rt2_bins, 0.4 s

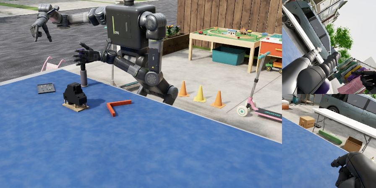R 476 -248 1054, 9 41 -91, 95 25 21, 71, tips 15 -12 123, 16 106 124, 6 43 74, -10 40 66, -21 39 59. L 332 -139 982, 56 -81 19, -81 -58 -10, 49, tips 69 -88 86, 35 -146 93, 6 -157 97, -23 -148 93, -50 -124 81. Base. Camera 1397 1328 1423, -69 -62 -38, -66 75 0

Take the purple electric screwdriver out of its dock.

0 128 128 128 128 128 128 65 128 128 128 128 128 128 128 128 128 128 128 128 128 128 128 129 120 129 128 128 128 126 128 128 128 128 128 128 128 128 128 128 128 128 128 128 128 128 128 128
